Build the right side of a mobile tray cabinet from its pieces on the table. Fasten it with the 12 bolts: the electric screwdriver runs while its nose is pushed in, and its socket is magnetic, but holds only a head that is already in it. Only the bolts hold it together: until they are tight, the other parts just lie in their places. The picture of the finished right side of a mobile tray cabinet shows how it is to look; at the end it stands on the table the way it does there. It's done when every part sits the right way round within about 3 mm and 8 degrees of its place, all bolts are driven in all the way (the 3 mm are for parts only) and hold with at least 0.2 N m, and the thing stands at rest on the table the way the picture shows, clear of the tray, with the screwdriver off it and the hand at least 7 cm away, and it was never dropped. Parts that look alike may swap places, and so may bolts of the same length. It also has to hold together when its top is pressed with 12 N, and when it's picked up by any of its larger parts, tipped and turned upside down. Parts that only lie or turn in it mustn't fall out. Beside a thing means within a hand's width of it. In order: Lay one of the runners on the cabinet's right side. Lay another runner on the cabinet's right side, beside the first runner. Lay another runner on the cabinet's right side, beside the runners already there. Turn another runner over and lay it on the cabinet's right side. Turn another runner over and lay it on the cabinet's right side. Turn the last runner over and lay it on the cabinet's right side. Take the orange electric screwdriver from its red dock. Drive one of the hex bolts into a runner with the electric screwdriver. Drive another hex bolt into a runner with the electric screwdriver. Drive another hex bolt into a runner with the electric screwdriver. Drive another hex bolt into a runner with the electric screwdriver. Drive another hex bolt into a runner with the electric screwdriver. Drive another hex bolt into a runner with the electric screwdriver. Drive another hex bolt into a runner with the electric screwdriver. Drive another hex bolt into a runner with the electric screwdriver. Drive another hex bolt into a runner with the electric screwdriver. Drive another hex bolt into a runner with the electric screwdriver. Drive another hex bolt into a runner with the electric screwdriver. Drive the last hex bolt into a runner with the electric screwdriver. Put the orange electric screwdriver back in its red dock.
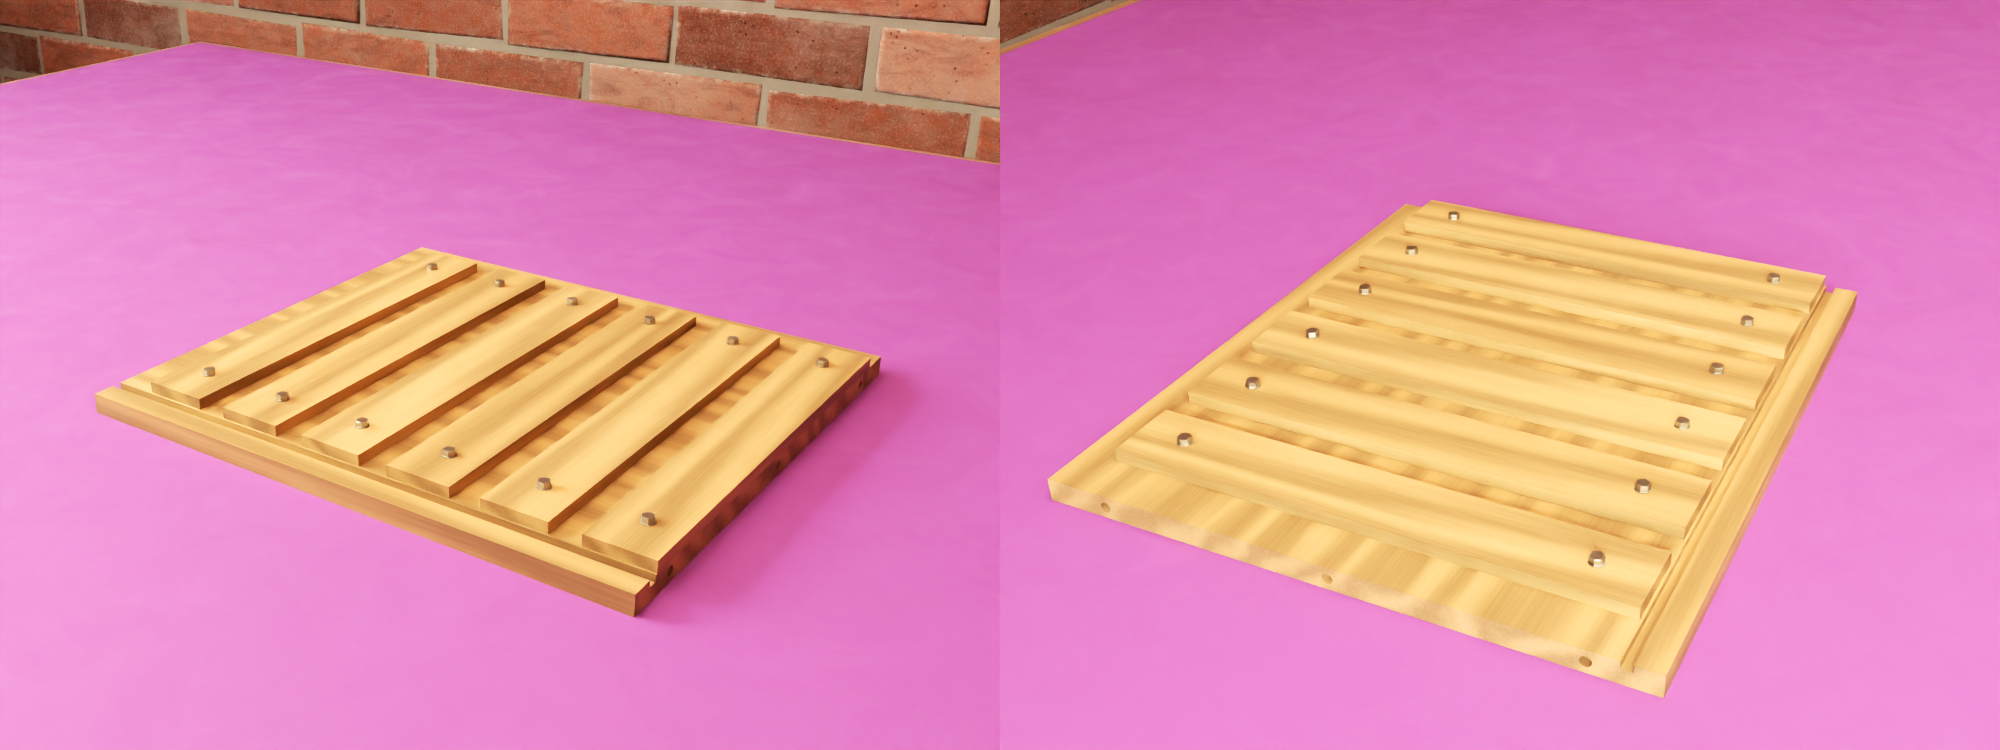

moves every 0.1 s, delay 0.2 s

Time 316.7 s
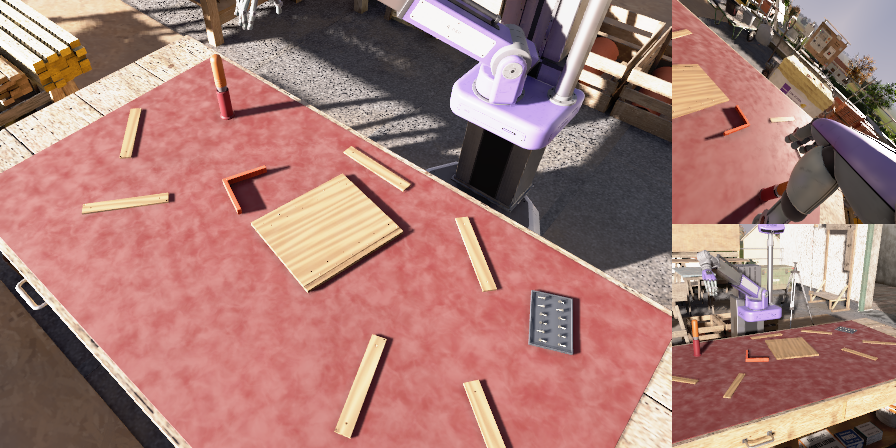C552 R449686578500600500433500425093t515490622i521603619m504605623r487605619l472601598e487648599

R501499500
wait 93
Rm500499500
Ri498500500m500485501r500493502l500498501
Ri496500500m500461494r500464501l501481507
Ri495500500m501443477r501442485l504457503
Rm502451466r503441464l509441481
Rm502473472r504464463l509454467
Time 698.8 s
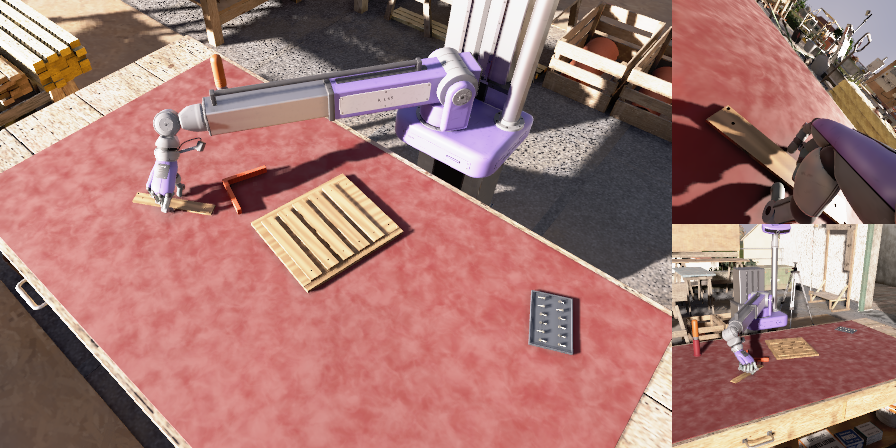C552 R386776488500600504479504402024t516518607i516578605m507536587r492532578l482532571e412724520

hold
Ri500503501
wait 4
R501501500t500503498i500497500
R501502500t500503499i500497499
Rt500507499i501492498m500499497r500499497l501500498
Rt501513497i502486495m500498496r500499496l501499496
Rt502518494i503481493m500498496r500499496l502499496
Rt502514495i502487495m500498496r500499496l502499496
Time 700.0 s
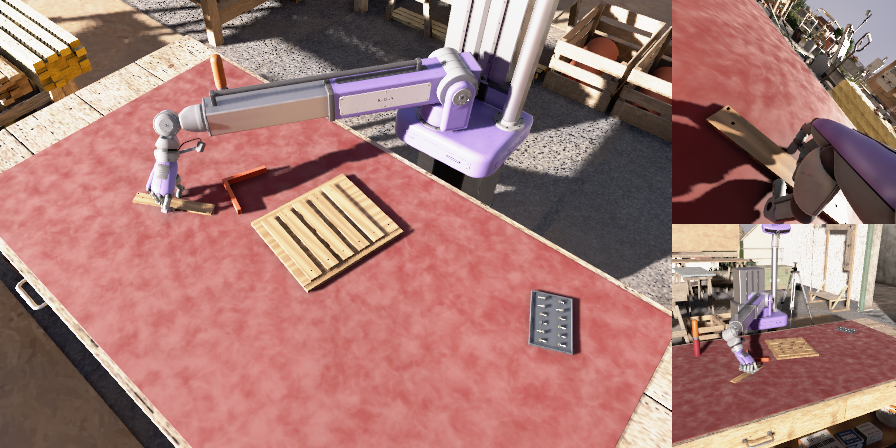C552 R386776488500600504479504402016t516523605i517573604m507535585r492531577l482532569e412724520

Rt501510496i501492499m500498496r500499496l502500496
Rt501507496i501495500m500499496r500499496l501499496
Rt501511494i501491497m500499496r500499496l501499496
Ri501491497m500499496r500499496l500499496
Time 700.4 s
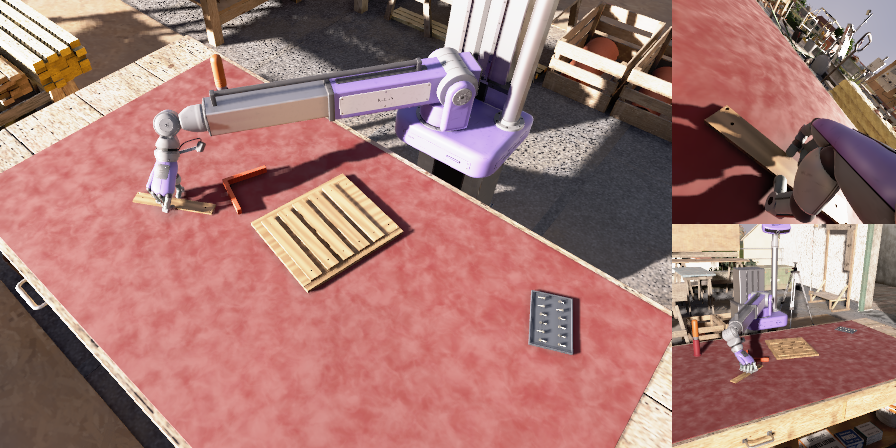C552 R386776488500600504479504402009t517526605i518569603m507533580r492530572l484531563e412724520

Rt502512495i502489497m500499496r500499496
R501500501t501512495m500499496r500499496l500501498
R501499501t501511496i501490498m500500497r500500496
R501499501t501510496m500500497r500500496l500501499
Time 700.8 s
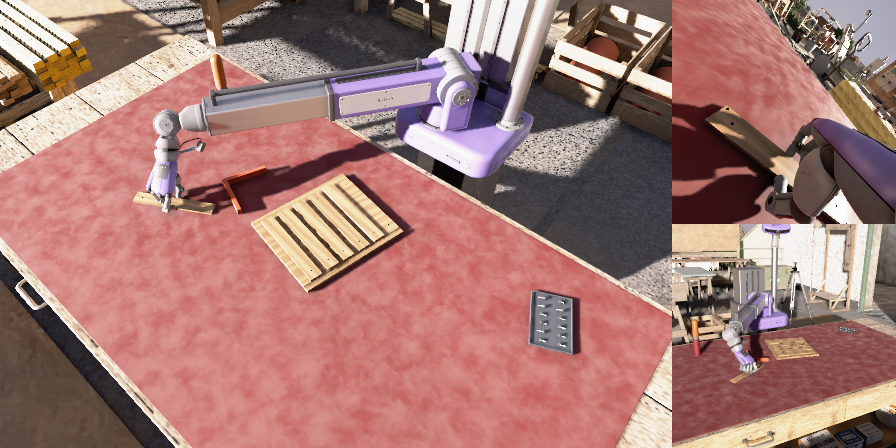C552 R386776488500600504479504402009t517526604i518569603m507532575r492529568l483530559e412724520

R500499500i501491497m500501498
R500499500t501509496i501492497m500501498r500500497
Rt501508497m500501498l501500500
R501498500t501507497i501493498
hold
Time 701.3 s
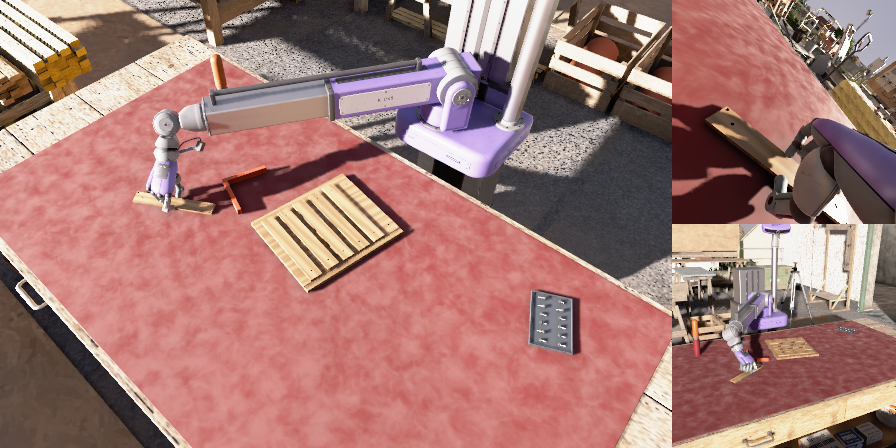C552 R386776488500600504479504402009t517526604i518568604m507532571r492529564l483531557e412723520

Ri501494498
R501498501t501506498
Rt501505498
Ri501495498
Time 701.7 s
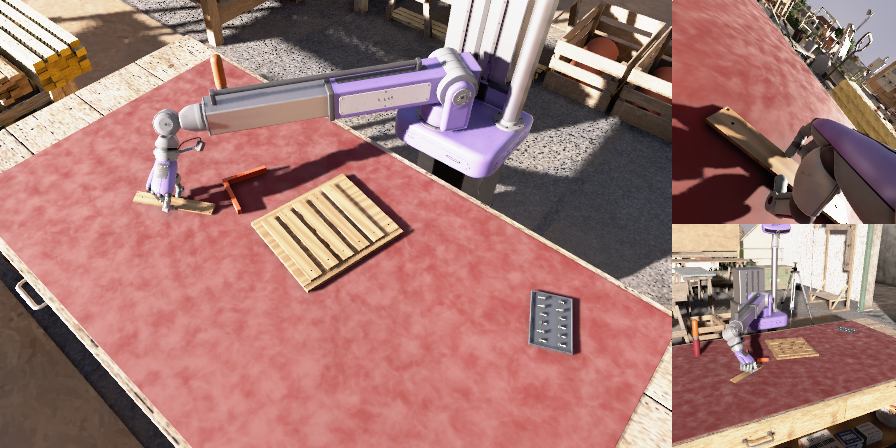C552 R386775488500600505479505402009t517527604i517569605m507533570r492529564l483531556e412723520

Rt500505498
hold
Ri501494498
Rt500505499
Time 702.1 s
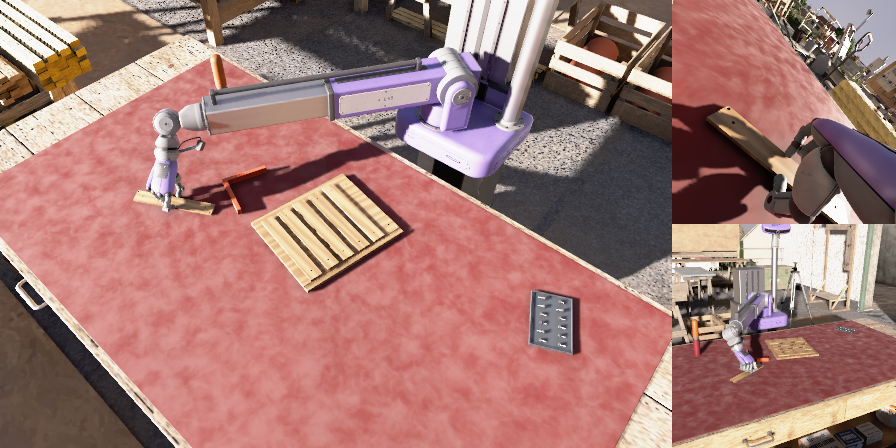C552 R386775488500600505479505402009t518527604i518569605m507533570r492529564l483531556e412723520

hold
R500498500
R500497500t500504499m500500501
R500495500t500503499i501496498r499501500l500500502
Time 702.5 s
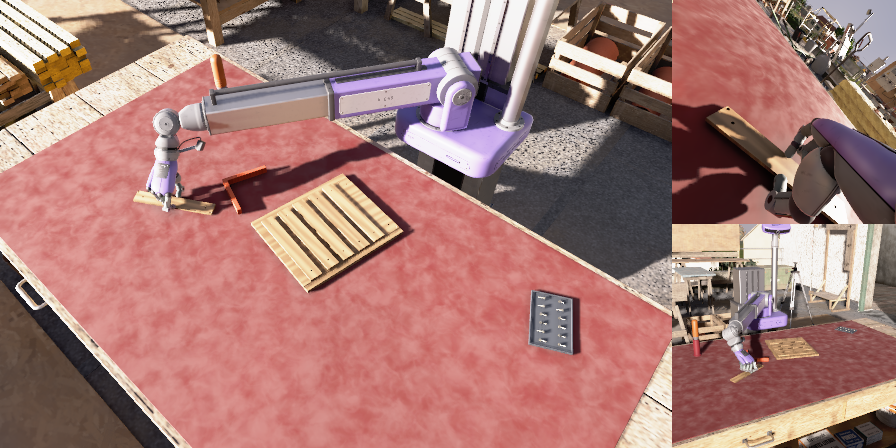C552 R386775488500600505479505402008t517527604i518568605m507533570r492529564l483531556e412723520

R500493500i500496498m500500503l500500503
R500485500i500497498m500500503r499501501
R500477500t500503499i500497499m500500503r500500501l501500503
R500471501m500501503r500500502l501500503
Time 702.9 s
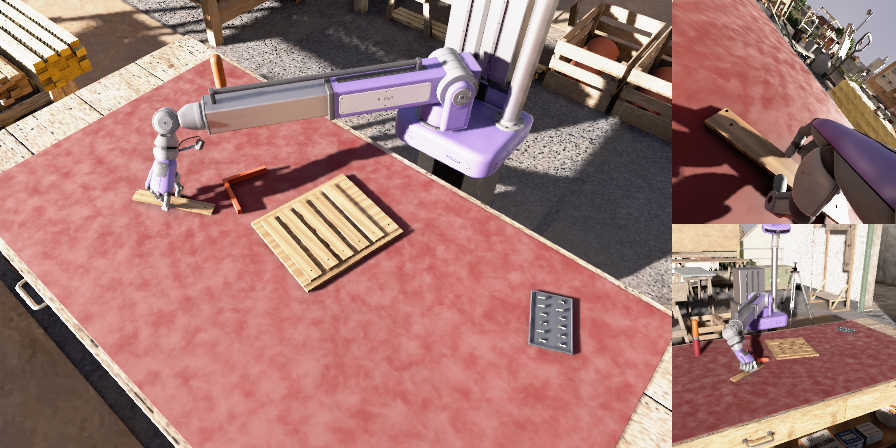C552 R386773488500600505479505402008t517527605i518568605m507533572r492529565l483531558e412720520

R500470501m500501503l501500503
R501475501
R501484500l500500502
R500492500m500500501r499500500
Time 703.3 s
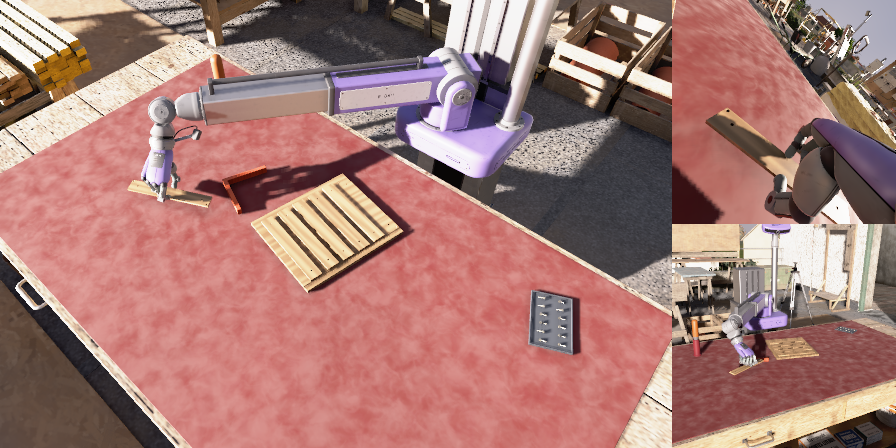C552 R385764488500600505479505402009t517527605i518568605m507533575r492529568l483531560e412713520

Rl501500502
Rm500500501
R501499501i501498499m500500501r500501500l501501502
Rm500500502
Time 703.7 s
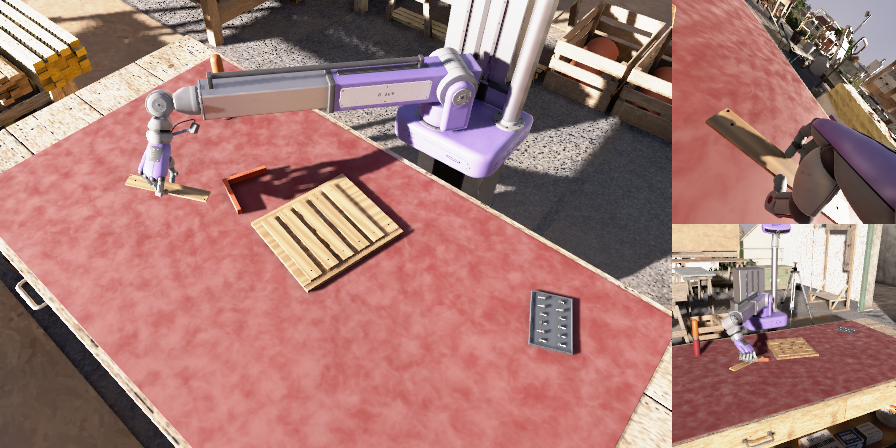C552 R385760488500600505479505402009t517527605i518568605m507533576r491529569l483530562e411710520

Ri500498499
Ri500497499r500500499
hold
Rm500500499 B497500500
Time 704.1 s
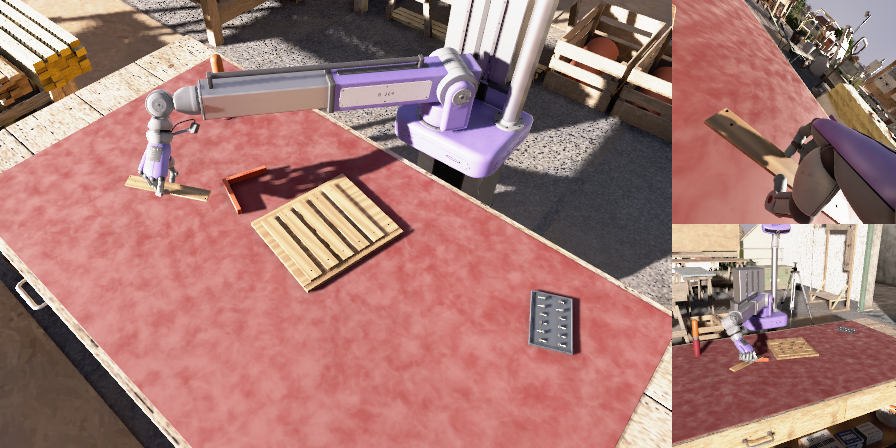C552 R385760488500600505479505402009t517527605i518568605m507533578r492530570l483531562e411710520

B489499500
B476499500
B463498500
B452498500
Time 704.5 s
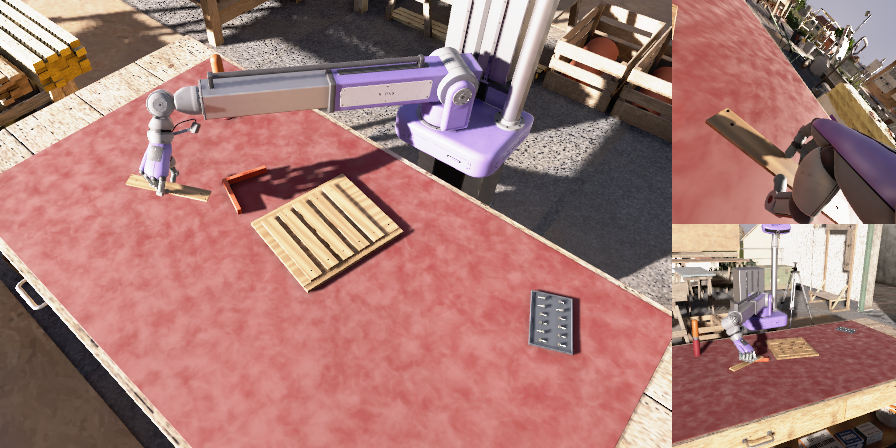C552 R387760491500600505479505402009t517527605i518568605m507533577r492530570l483531563e415710524

B445497500
B440497500
B437497500
B439497500
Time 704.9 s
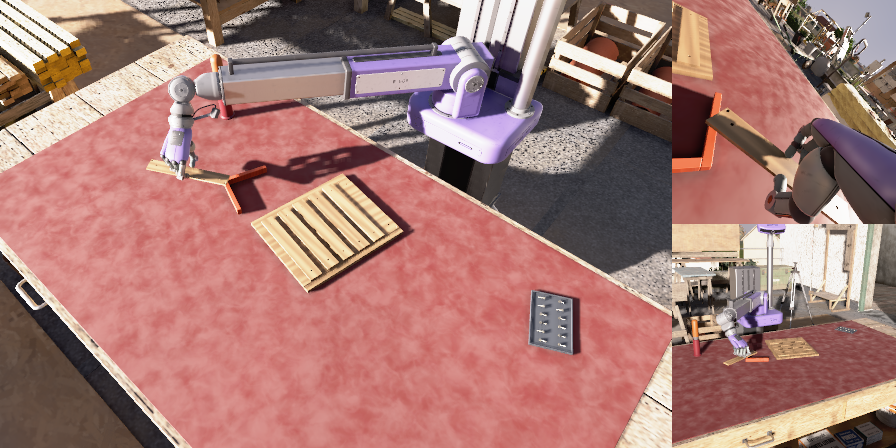C552 R398760505500600505479505402009t517527605i518568605m507533577r492530570l483531563e424710537

Rm500500501 B444497500
B451498500
B462498500
B473498500
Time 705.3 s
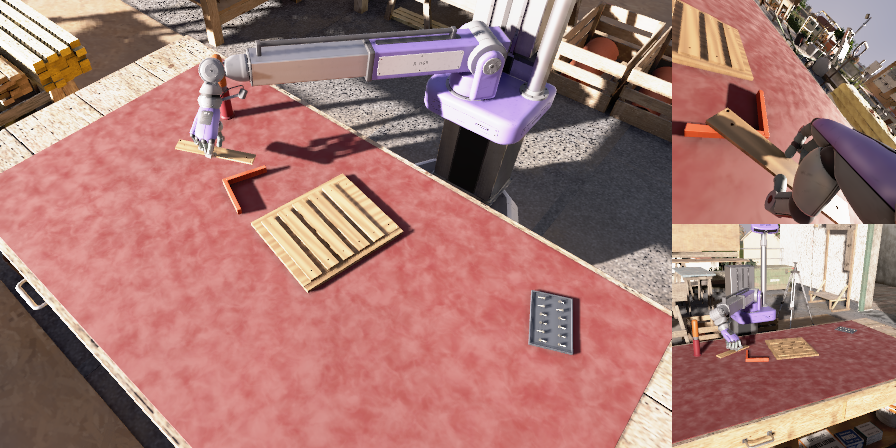C552 R414760526500600505479504402009t517527605i518568605m507533577r492530570l483531563e440710558

B486499500
R500500499
hold
hold
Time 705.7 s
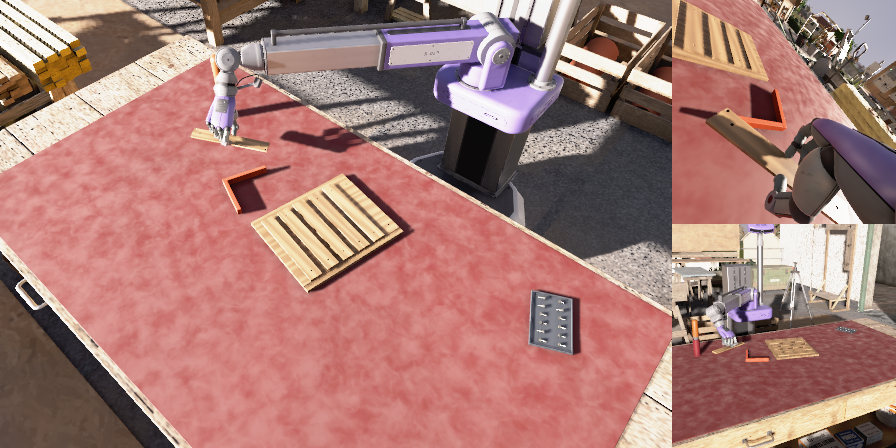C552 R422760536500600504479504402008t517527605i518568605m507533578r492530570l483531563e448710567

hold
hold
hold
hold
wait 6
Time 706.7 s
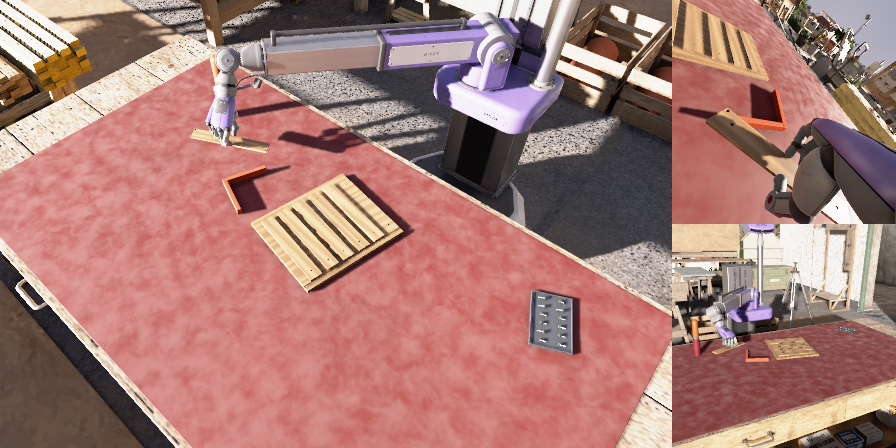C552 R421760536500600505479505402008t517527605i518568605m507533578r492530570l483531563e448710567

hold
R501497500
R501495501
R503492500501503498500
R507491497501506495500
R512491494502509492500
R515492492503512489500
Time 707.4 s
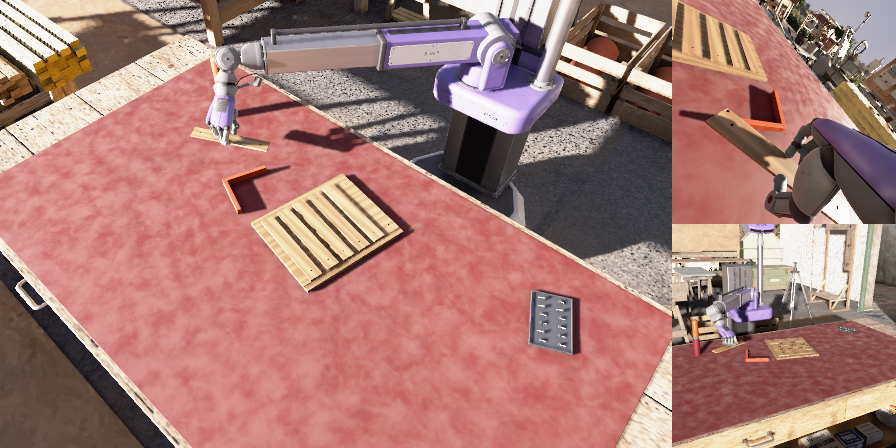C552 R422758536502600505477506403008t517527605i518568605m507533578r492530570l483531563e448709567

R517493491503515488500
R518494491504516488500
R519496492504516489500
R519496492504516489500
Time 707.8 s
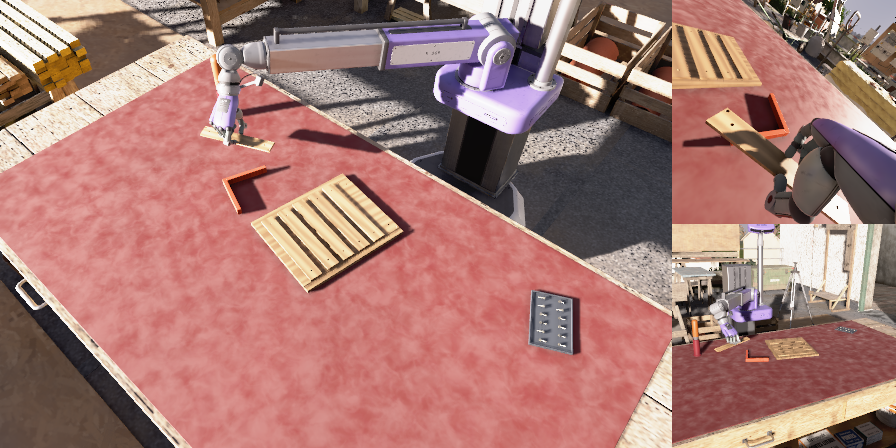C552 R428756533518598507462513409008t517527605i518568605m507533578r492530570l483531563e450705563

R520497491504516489500
R520497491505516490500
R518498492505516491500
R517499492505517491500
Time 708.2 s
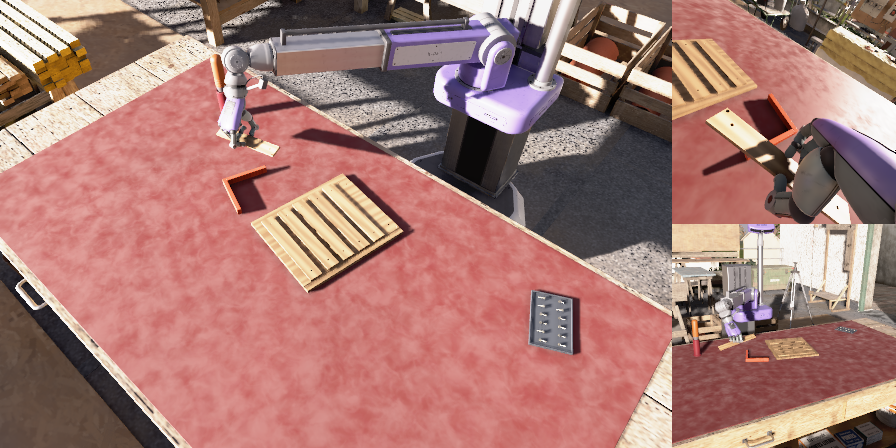C552 R436755529534594507445526420008t517527605i518568605m507533578r492530570l483531563e455704558

R517500492505518491500
R518500493505518492500
R519500493505517493500
R520500492505517493500
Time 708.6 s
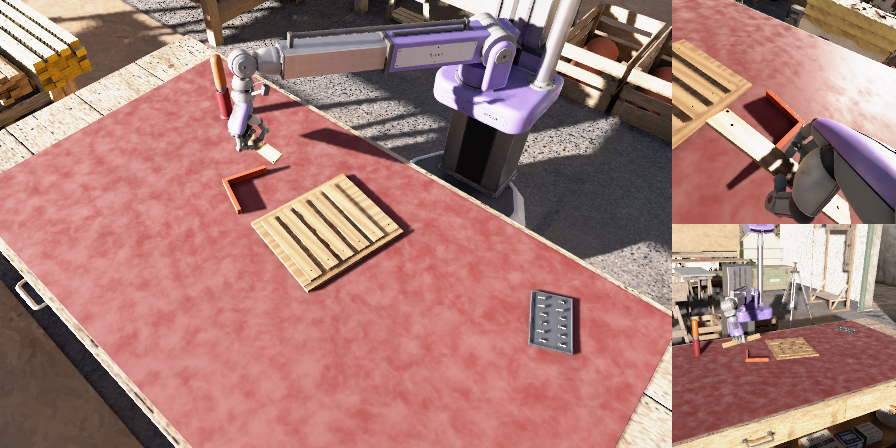C552 R443755526546589504432538437008t517527605i518568605m507533578r492530570l483531563e460703553

R520500492505518493500
R520500493505518494500
R520500494506518494500
R520501494506518495500
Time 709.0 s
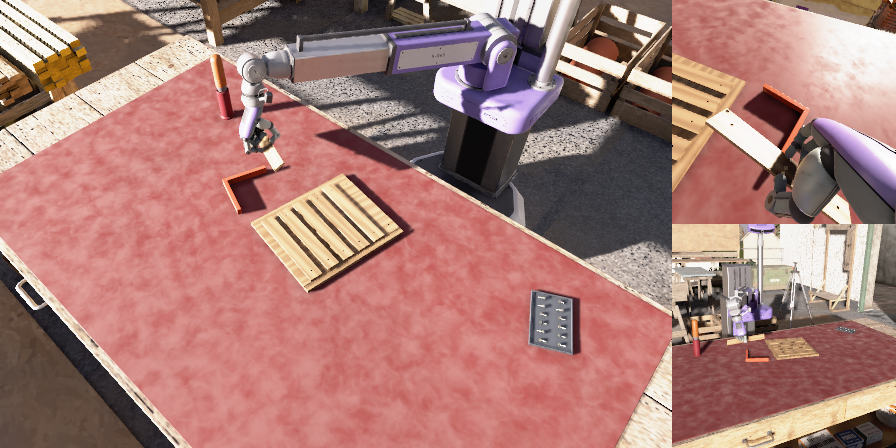C552 R452755522555584496422549461008t517527605i518568605m507533578r492530570l483531563e468703548

R520501493505518495500
R520502493505518496500
R519502493505519497500
R519502493506519497500
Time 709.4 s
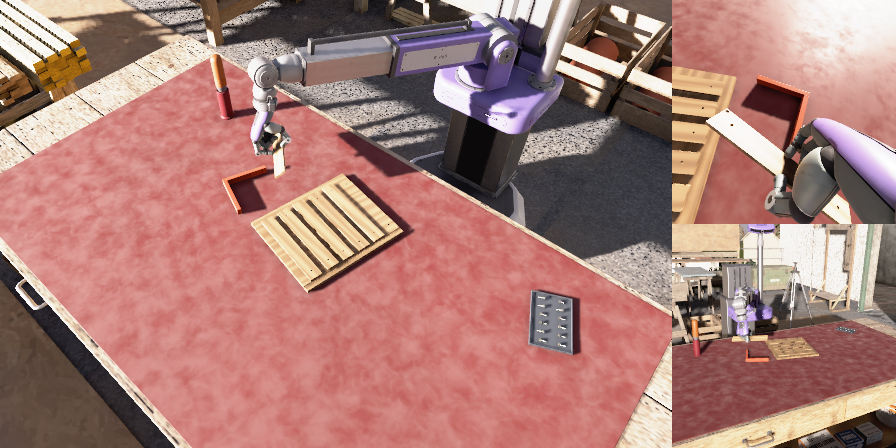C552 R460756519558580488419557485008t517527605i518568605m507533578r492530570l483531563e476703544

R520502493506519497500
R520502493506519498500
R520503493505519499500
R520502493505519499500
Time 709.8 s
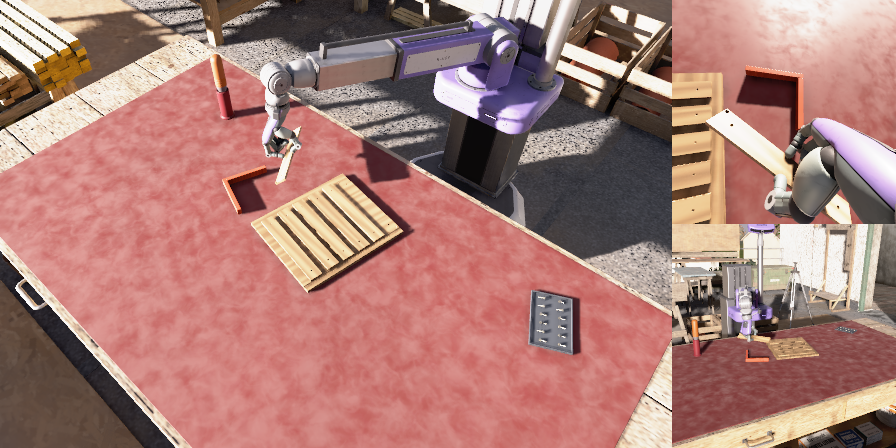C552 R467757517557580480420559508008t517527605i518568605m507533578r492530570l483531563e482703540

R520503493505519499500
R521503492505519500500
R521503493505519501500
R520503493505519501500
